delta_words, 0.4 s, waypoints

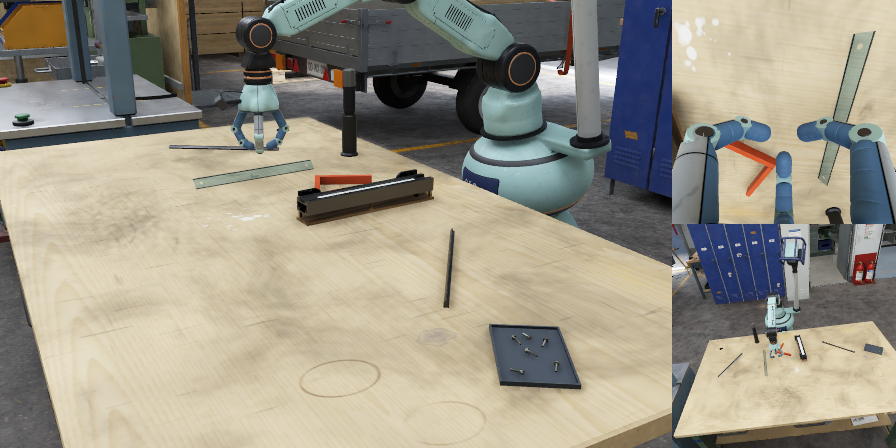R -171 395 1564, -1 100 -1, -7 1 100, 32, tips 0 -24 132, 21 12 133, -20 11 132. Base. Camera 489, 0 34 94, 100 1 0

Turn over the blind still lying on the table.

R right 1 down 2 away 130 cw 27 open 4t500498501i502501500m498502501 B500500500
